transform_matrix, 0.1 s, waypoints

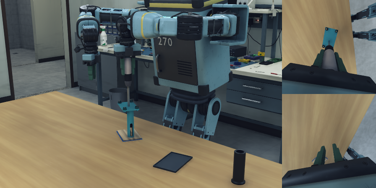R 365 -289 232, 0 0 -100, -87 -50 0, 24. L 381 -6 302, 0 0 -100, -87 49 0, 32. Base. Camera 1469 1200 650, -67 -69 -27, -72 70 -1
right matrix: 0.501 -0.866 0.000 0.365 -0.866 -0.501 -0.001 -0.289 0.000 0.001 -1.000 0.232; gripper: 0.024
left matrix: -0.494 -0.870 -0.003 0.381 -0.870 0.494 0.004 -0.006 -0.002 0.005 -1.000 0.302; gripper: 0.032
base: 0.000 0.000 0.000

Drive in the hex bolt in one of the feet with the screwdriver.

right matrix: 0.506 -0.862 -0.001 0.366 -0.862 -0.506 -0.001 -0.289 0.000 0.002 -1.000 0.232
left matrix: -0.501 -0.866 -0.008 0.381 -0.866 0.501 0.010 -0.005 -0.005 0.011 -1.000 0.309; gripper: 0.000
base: 0.000 -0.001 0.000
